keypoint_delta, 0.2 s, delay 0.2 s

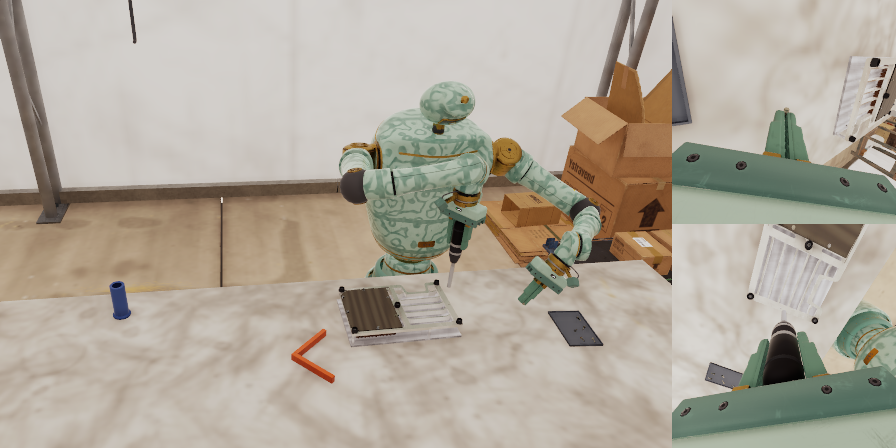R 360 764 1292, -1 100 0, -70 -1 71, 34. L 585 959 1308, -57 81 -14, -82 -56 6, 2. Base. Camera 1013, 2 49 87, 100 -4 0

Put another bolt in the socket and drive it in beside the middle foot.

R559493528479500524527501475 L465518511453447497437442479 B500500500
